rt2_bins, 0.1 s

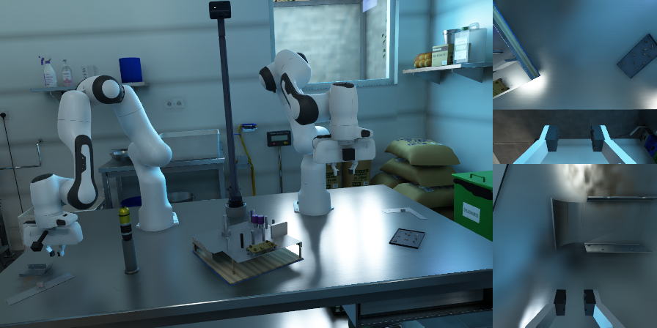R 346 -679 38, 1 0 -100, -15 -99 0, 20. L 501 340 289, 0 0 -100, 0 100 0, 36. Camera 1630 -83 572, -98 9 -20, 10 99 -6

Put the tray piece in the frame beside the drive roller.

0 128 128 138 128 128 128 191 128 128 128 128 128 128 140
